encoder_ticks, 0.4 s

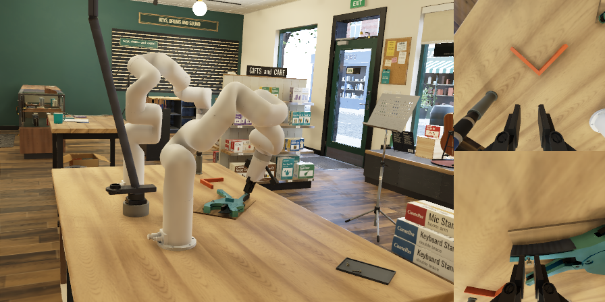R joints -6 41 45 104 -11 47 92, 505 26 829, -19 28 -94, -81 -59 -1, 13. L joints -80 -30 59 135 28 64 98, 432 431 963, 0 0 -100, -69 -72 0, 26. Camera -349 -1552 1293, 42 89 -17, 91 -41 6
1975,2513,2562,3227,1927,2581,3098,13,1135,1707,2716,3586,2370,2780,3158,26

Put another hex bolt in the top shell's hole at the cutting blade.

1872,2395,2639,3259,1997,2647,3004,13,1135,1707,2715,3586,2370,2780,3158,26
